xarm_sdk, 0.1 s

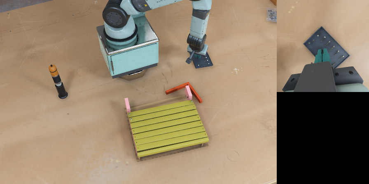R 79 363 28, -33 30 -90, 68 74 0, 6. Camera 1105 -281 1219, -60 17 -78, 33 94 -5
arm.set_servo_cartesian([78.8, 362.8, 28.0, -180.0, -26.3, 137.4])
arm.set_gripper_position(55)

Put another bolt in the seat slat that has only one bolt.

arm.set_servo_cartesian([78.8, 362.8, 24.3, -180.0, -26.3, 137.4])
arm.set_gripper_position(34)
